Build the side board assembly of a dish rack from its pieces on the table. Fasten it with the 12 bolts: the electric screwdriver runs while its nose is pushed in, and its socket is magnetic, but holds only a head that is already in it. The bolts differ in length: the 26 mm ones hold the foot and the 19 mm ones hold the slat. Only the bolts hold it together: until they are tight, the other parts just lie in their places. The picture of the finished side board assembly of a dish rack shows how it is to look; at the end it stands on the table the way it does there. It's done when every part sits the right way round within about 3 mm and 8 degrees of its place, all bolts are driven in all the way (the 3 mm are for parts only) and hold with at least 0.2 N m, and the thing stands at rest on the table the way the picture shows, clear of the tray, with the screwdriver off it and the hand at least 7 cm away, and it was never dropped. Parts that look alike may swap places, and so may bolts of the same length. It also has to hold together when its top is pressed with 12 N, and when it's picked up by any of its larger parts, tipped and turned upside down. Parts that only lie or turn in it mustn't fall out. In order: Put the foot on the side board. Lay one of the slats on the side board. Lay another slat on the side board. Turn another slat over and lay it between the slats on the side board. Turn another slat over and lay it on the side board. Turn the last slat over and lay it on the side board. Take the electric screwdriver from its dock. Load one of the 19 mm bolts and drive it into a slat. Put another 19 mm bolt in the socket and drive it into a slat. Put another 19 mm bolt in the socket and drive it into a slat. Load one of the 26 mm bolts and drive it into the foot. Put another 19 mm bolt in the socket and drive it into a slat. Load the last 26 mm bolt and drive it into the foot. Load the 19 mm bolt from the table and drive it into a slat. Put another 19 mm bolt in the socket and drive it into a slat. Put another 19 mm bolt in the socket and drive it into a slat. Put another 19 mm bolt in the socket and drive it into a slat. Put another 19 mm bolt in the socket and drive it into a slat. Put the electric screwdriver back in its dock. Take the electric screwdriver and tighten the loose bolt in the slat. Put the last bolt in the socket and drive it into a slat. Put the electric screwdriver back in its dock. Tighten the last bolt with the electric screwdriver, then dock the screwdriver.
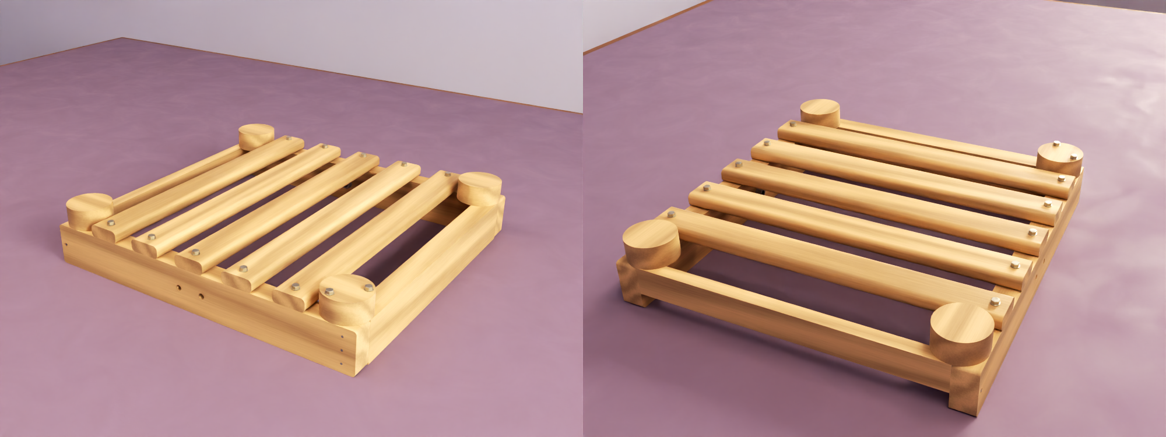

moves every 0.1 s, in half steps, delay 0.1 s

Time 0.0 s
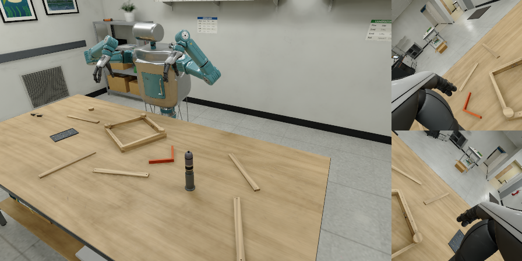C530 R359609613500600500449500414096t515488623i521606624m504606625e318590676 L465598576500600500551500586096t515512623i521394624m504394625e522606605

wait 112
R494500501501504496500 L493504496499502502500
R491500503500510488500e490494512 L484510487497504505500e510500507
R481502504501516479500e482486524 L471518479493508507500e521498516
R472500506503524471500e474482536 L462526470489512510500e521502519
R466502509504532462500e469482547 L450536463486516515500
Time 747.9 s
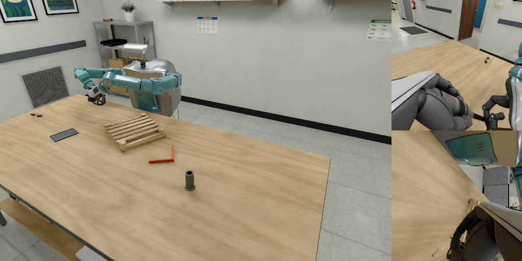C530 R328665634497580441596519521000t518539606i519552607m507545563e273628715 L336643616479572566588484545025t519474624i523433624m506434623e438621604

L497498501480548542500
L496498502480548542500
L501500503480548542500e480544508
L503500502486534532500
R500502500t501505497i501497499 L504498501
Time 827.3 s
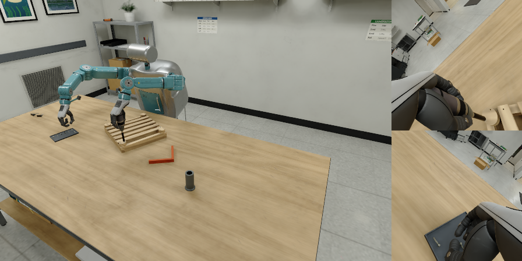C530 R294679591519598505467511406001t518535606i518559608m506543574e298618683 L397649533507600506546492588025t520473623i524433624m506433624e468610587

R502522501 L500466500
R501524498 L500462500
R498522499 L499462502
R500516500 L499462502
R500508500 L500468500
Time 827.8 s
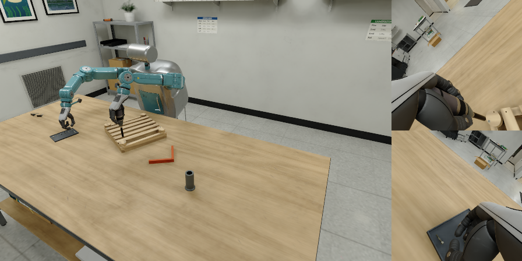C530 R294685591519598505467511406001t518535606i518559608m506543574e298621683 L397641533507600506546492588025t520473623i524433624m506433624e466607588

L500476500
R500500500 L499484502
L499490502e497488505
L499494502
L500496500
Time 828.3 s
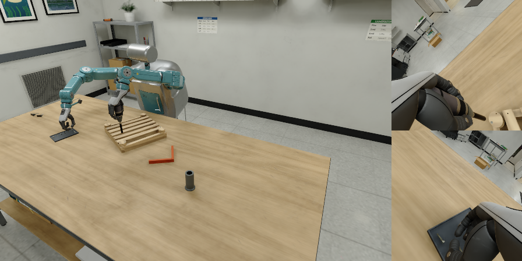C530 R294686591519598505467511406001t518535606i518559608m506543574e298621682 L397636533507600506546491588025t520473623i524433624m506433624e465605589

hold
hold
hold
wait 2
Lm499514493
hold
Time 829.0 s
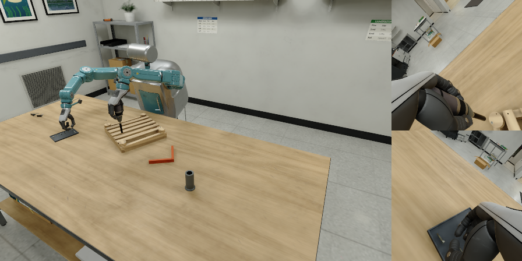C530 R294686591519598505467511406001t518535606i518559608m506543574e298621682 L397636533507600506546492588025t520473623i524433624m506433624e465604589

hold
Lt502467486
hold
hold
hold
hold
hold
hold
hold
hold
hold
hold
hold
hold
hold
hold
hold
hold
hold
hold
hold
Lt501467486
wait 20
Li497516495
hold
hold
R504502501500498500500
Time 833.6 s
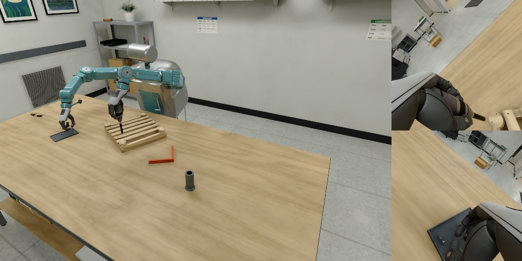C530 R294686591519598505467511406001t518535606i518559608m506543574e298621682 L397636533507600506546492588025t520473623i523432624m505434624e465604589

R511506498
R518510495499498502500
R522514493499496502500
R519516493500496500500
R513520494
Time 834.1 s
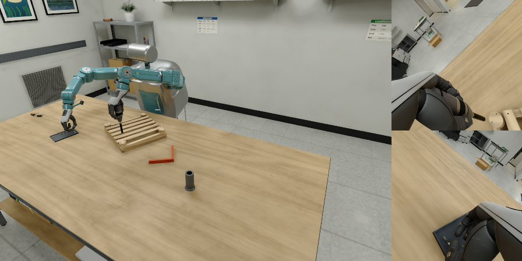C530 R297688590518598505469511406001t518535606i518559608m506543574e299622681 L397636533507600506546492588025t520473623i522432624m505434624e465604589

R507518497500498500500
R503516499 Li499516495
R500512500
R499510502
R499506502
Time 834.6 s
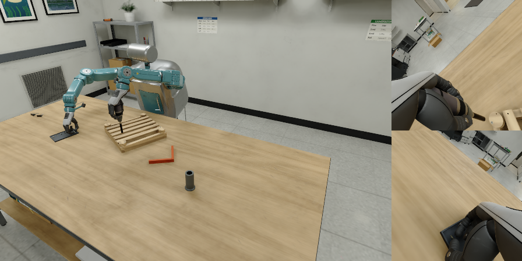C530 R299692589518598506470511405001t518535606i518559608m506543574e299624680 L397636533507600506546492588025t520473623i523432624m505434624e465604589

hold
hold
Rt499500501
hold
hold
Lt501467486
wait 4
Rt500499501
hold
Ri500500501 Lt500468486
hold
hold
hold
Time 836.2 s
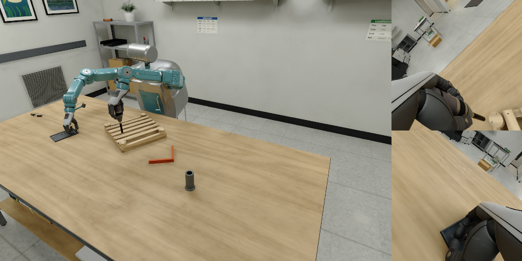C530 R299692589518598505470511405000t518536606i518558608m506543574e299625680 L397636533507600506546492588025t519473623i523432624m505434624e465604589

hold
Lm501514493
hold
hold
Ri499500500
hold
Rt500498501
hold
Lt501468486
hold
Ri499501500
hold
hold
hold
hold
Rt499498501
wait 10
Ri500500501
Lt502468486
Rt500497501
Rt500500501i500498500
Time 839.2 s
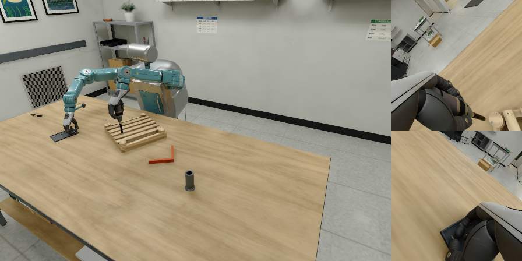C530 R298692589518598506470511405001t517535606i518559608m506543574e299625680 L397636533507600506546492588025t520473623i523432624m506433624e465604589

Rt500504500i500495500
hold
Ri500495500
R502504501t500502500i500496500
Rt500503500
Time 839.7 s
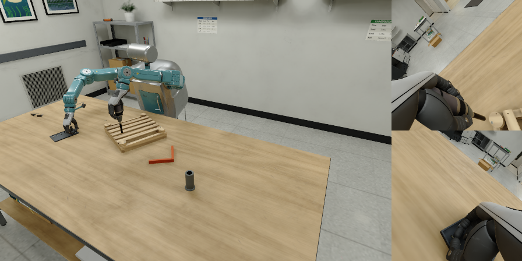C530 R298693589518598506470511405000t517539606i519553608m506543574e299625680 L397636533507600506546492588025t520473623i523432624m506433624e465604589

Rt500499500i500499500
Rt501501498i501498498m500500499
Rt501503497i501496497m500500497
R502506501t501504498
R500506500m500500497
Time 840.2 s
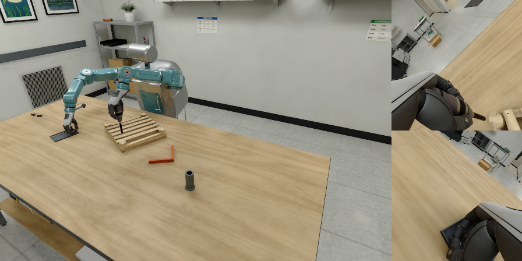C530 R299693589518598506470511405000t518539606i519552607m507543573e299625680 L397636533507600506546492588025t520473623i523432624m506433624e465604589

Rm500500497
Rm500500497
R499502502m500500497
R501496503t500504498m500500497
R501488503m500500497
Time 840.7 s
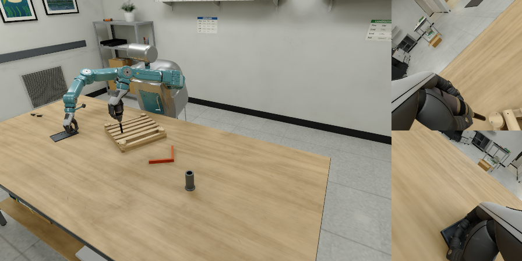C530 R299693589518598505471511405000t518539606i519552607m507543568e299625680 L397636533507600506546492588025t520473623i523432624m506433624e465604589

R500480500m500500497
R500476500m500500497 Lt501468487
R500478500m500501498e501484503
R500486500m500501498
Rm500501499
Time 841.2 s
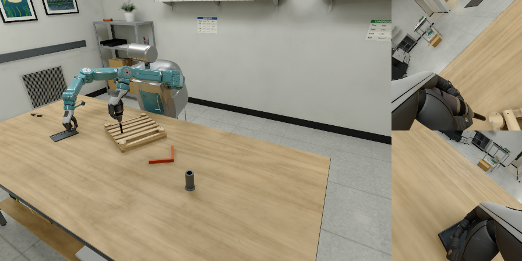C530 R299688590518598506470511405000t518539606i519552608m507544564e299622681 L397636533507600506546492588025t520473623i523432624m506433624e465604589

R500498500
hold
hold
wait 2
Ri501496498
hold
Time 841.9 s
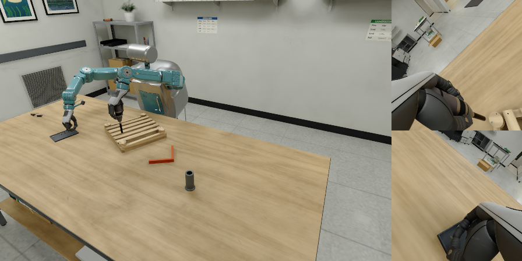C530 R299688590518598506470511405000t518539606i519552608m507545563e299622681 L397636533507600506546492588025t520473623i523432624m506433624e465605589

R502496501498498499500
R501492503
R503490507497494501500
R505488510494490501500
R507486514492484502500
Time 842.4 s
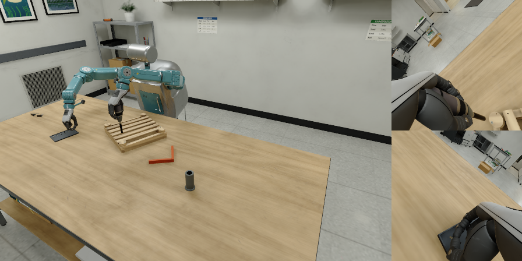C530 R299686590518598505474509404000t518539606i520552608m507545563e298621682 L397636533507600506546492588025t520473623i523432624m506433624e465605589

R509484515490480501500
R511482519490478501500
R515480524487474501500
R516478530485468505500
R517476533484464506500e482506546
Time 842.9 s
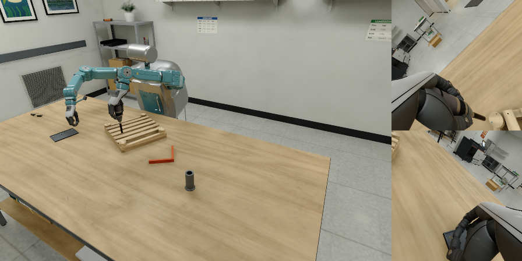C530 R302681595515599498494499400000t518539606i520552608m507545563e294622690 L397636533507600506546492588025t520473623i523432624m506433624e465605589

R519476536482460505500
R521476540480456506500
R525478545478450507500
R528476549479446510500 L499498502
R529476550478444512500 L497496505
